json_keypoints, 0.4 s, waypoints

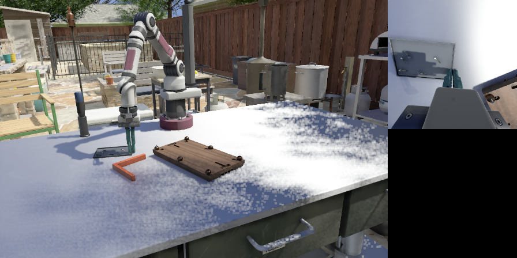R 261 -284 16, 0 -2 -100, 28 96 -2, 3. Camera 1343 -471 444, -88 37 -31, 40 92 -3
{"arm": {"points": [261.2, -281.7, 136.4, 257.9, -294.6, 16.6, 264.3, -272.6, 16.2]}}

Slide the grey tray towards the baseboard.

{"arm": {"points": [262.1, -263.9, 136.3, 258.4, -273.0, 16.3, 265.7, -254.4, 16.4]}}
